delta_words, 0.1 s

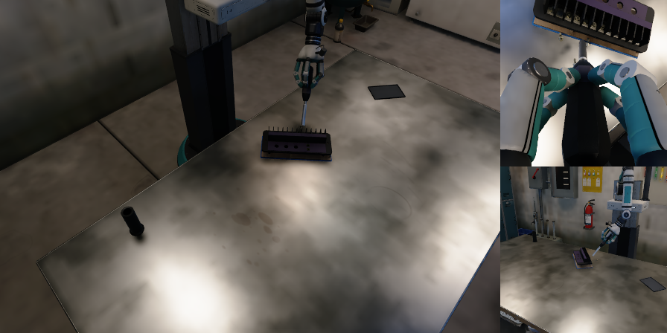R 220 794 1098, -10 80 -59, -78 31 55, 26, tips 0 -20 145, 20 -6 145, 13 17 146, -13 18 146, -21 -7 145. Base. Camera 973, -1 76 65, 100 1 0

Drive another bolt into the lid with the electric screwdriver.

R right 13 down 27 away 37 tipnear 10 ccw 11 tipleft 5 close 15t500528481i462512467m472468466r525465466l538514469 B500500500
